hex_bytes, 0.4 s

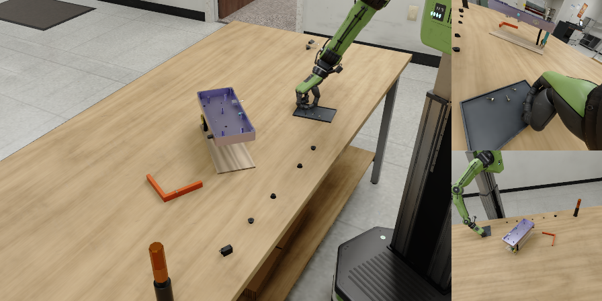R 282 939 1567, 6 97 -25, -98 1 -20, 0, tips 18 39 106, 20 52 107, 7 45 66, -10 42 59. Base. Camera 937, -2 58 81, 100 4 0

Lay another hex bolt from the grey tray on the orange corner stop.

8077FA7B980E80D7BDFFF800800800800800800800800800800800800800800800
